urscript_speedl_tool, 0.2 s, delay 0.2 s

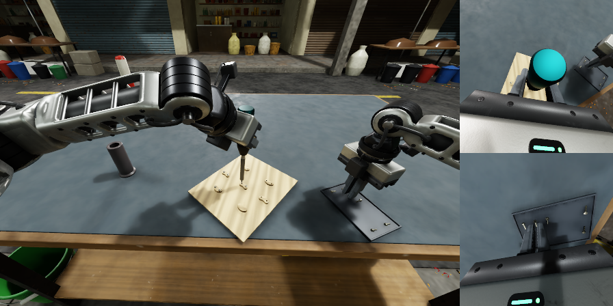R 316 357 302, 0 100 0, 33 0 -95, 6. L 36 218 339, 44 71 56, 79 0 -61, 35. Base. Camera 377, 0 61 80, 100 0 0

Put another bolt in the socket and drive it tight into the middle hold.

speedl(in_tool([0.006, -0.002, 0.022, 0.00, 0.00, 0.00]), a=5) # right
rq_move(236) # right
speedl(in_tool([0.000, 0.000, 0.000, 0.00, 0.00, 0.00]), a=5) # left
rq_move(255) # left
set_base([0.000, 0.000, 0.00])
